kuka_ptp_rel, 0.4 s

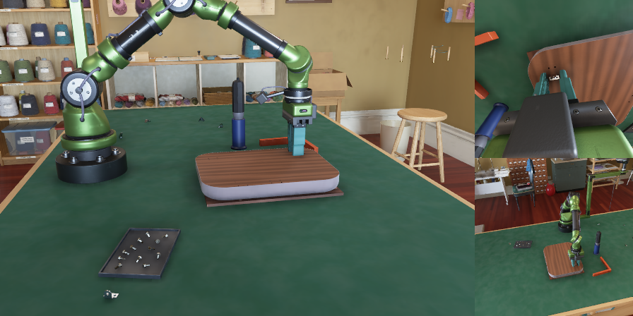R joints 0 46 -12 77 -8 68 -34, 512 -71 51, 0 0 -100, 1 -100 0, 25. Camera 200 -1078 375, 15 94 -32, 99 -16 -1

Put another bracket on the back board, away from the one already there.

PTP_REL {A1 -0.49, A2 -1.15, A3 -0.20, A4 -0.59, A5 -0.92, A6 2.14, A7 -0.12}
GRIP(28.0)
